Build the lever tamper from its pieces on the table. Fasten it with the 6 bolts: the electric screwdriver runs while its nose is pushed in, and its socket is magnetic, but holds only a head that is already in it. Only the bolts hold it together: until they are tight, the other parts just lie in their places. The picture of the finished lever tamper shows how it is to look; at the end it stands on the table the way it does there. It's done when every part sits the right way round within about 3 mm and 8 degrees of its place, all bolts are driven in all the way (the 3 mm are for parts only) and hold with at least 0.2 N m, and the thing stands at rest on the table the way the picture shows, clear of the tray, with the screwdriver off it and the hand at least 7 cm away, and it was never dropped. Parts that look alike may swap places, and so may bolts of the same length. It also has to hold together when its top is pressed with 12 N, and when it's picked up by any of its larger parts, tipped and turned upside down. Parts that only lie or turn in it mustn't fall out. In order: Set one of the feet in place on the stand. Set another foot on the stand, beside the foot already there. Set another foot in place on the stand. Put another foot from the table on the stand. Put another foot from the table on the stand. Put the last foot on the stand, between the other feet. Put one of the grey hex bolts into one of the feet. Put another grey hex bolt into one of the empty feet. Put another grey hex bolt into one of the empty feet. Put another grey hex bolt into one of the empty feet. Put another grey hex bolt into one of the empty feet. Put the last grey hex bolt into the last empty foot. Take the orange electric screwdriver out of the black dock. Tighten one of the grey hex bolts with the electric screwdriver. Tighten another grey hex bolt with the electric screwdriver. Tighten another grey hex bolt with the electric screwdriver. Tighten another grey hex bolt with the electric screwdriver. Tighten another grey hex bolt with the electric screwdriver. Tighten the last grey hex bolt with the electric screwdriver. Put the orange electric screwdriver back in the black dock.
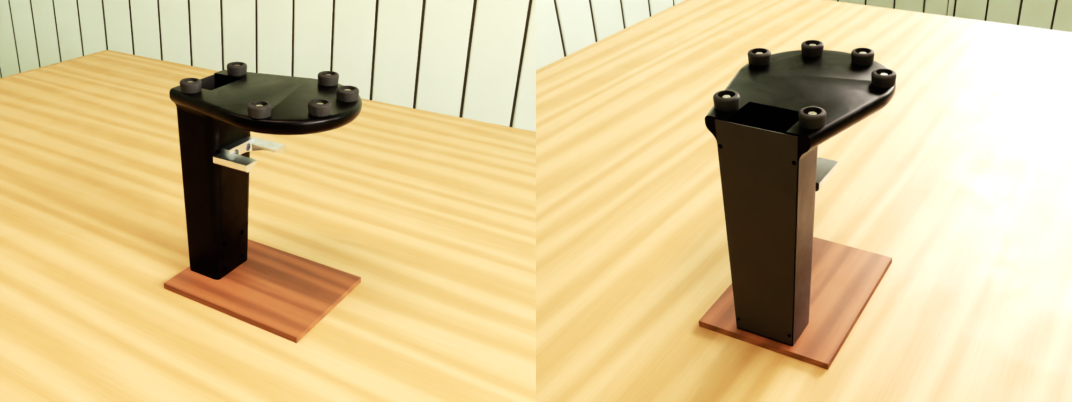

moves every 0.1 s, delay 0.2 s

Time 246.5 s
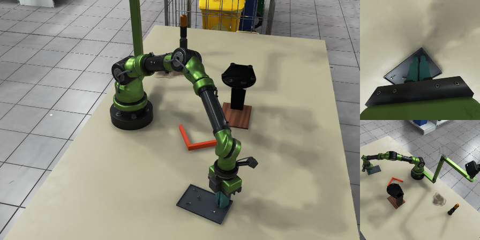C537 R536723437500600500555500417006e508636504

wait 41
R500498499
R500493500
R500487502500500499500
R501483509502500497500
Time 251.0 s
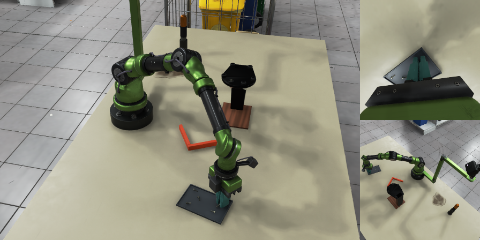C537 R536722437500600500555500417006e508636504

R502479519504500494500
R502476527506499491500
R502473533508498489500e485469516
R503471536508498488500
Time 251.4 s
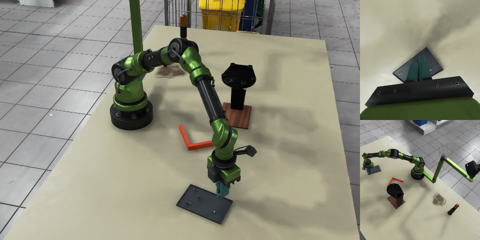C537 R536713444508600505556500417006e504626508

R504470538509499488500
R503470539509499488500
R503471538509498487500
R503472538509498487500
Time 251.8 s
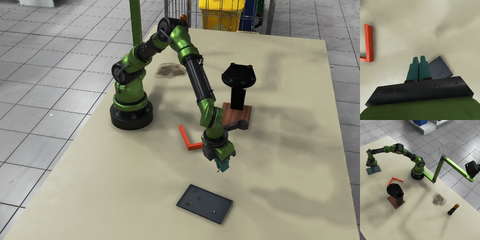C537 R537700461526595518557500418006e495613516

R502473539510498488500
R502473540510498488500
R504472541509498488500
R503473541509498488500
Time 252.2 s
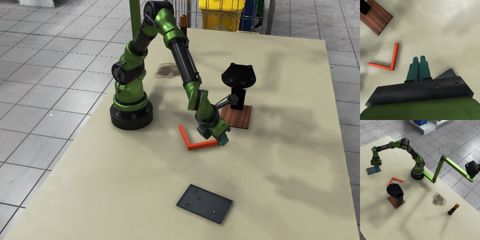C537 R538688478542585531560500420006e485603522

R501475542510498488500
R500476541510498488500
R502476540509497489500
R503478540509497489500
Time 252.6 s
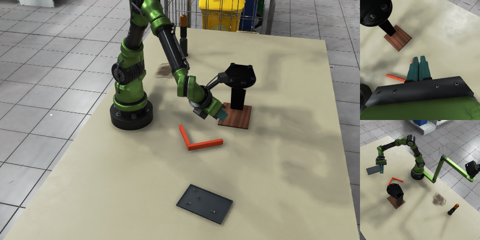C537 R538677496555571543561500421006e475597530

R503480542509497489500
R503482543510497489500
R503482541510497489500
R503483541510497489500
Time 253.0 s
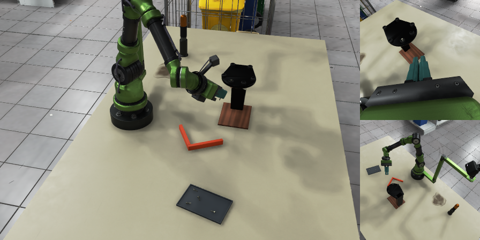C537 R539668514564555554565500424006e467594537

R504486543509497489500
R505490544509497489500
R506493543509498490500
R507498538508499491500
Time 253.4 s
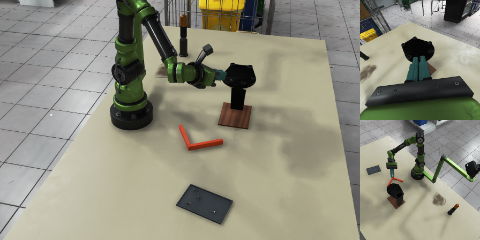C537 R541662532569535563568500426006e462593542

R507504531507501493500
R507509521505503495500
R506511509503504496500
R504510501502503498500
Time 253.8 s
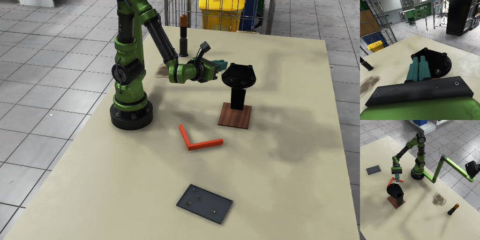C537 R544663546573521565567500425006e463593543

R501506498
hold
R500501499
hold
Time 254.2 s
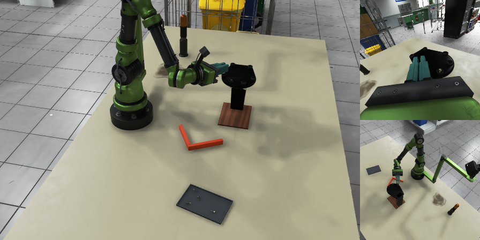C537 R545665546575518564565501424006e466593541

hold
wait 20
R500501500
R500502501500499500500
R499503501
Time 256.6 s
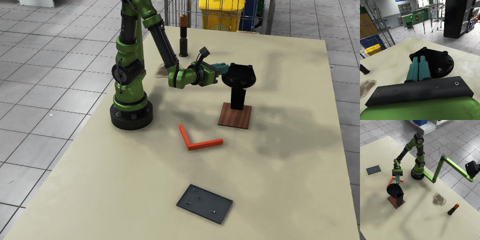C537 R545666546575518564565500424006e466593541

R499504500
R500504499
R500503500
R500502500
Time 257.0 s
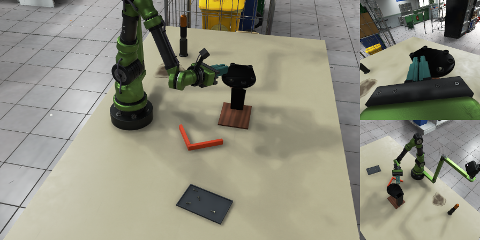C537 R545667546574518564565501424006e468594540

R500503500
hold
R500502500
R500501500500500499500
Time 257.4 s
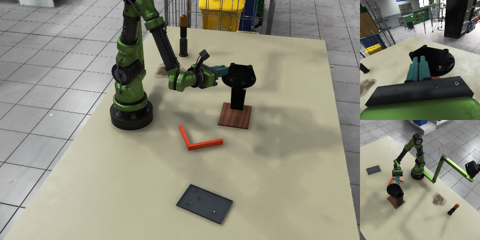C537 R544668546574518564565501424006e469594539

R500500500502500497500
R499499501501498499500
R499500501499496501500
R500500500498497503500
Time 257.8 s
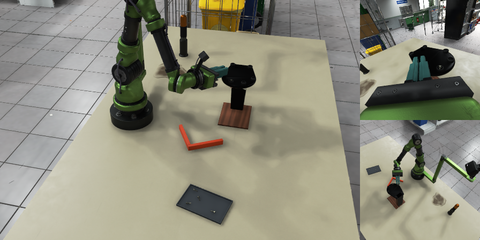C537 R544668546574516565566500425006e470594538

R500500499497500504500
R500500499497504502500
R501501499499506501500
R501500500501505499500
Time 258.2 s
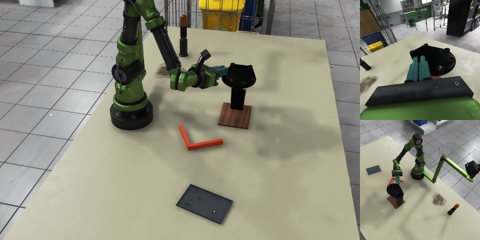C537 R544668546573521565566500425006e468594540

R501499500503503497500
R500500500502500498500
R499501500500497500500
R499500500499496500500
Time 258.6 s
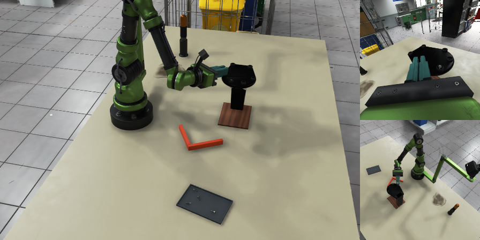C537 R545668546576518562563501422006e468594540

R500500500500498500500
hold
hold
hold
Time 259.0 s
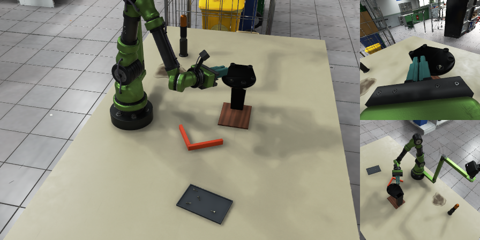C537 R544669546574519564565500424006e469594539

hold
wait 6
R501502500
R501502500501500499500
hold
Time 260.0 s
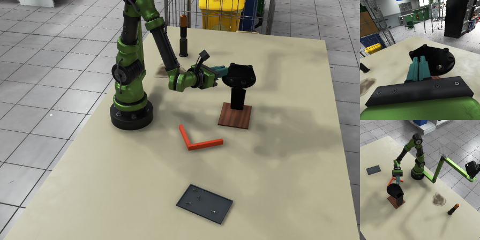C537 R545669546574519564565500424006e469594539

R500501500
hold
hold
hold
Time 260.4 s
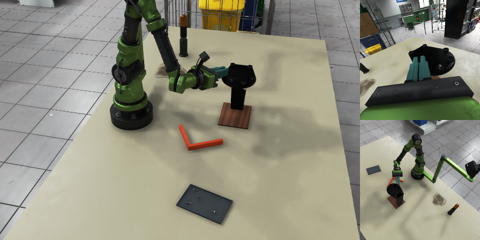C537 R545669546575517564565501424006e470594538

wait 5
R500500500499500500514
hold
hold
hold
hold
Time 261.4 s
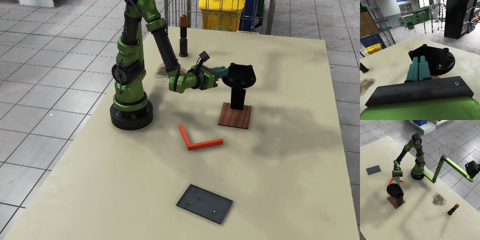C537 R545669546575518564565500424010e470594539

hold
hold
hold
hold
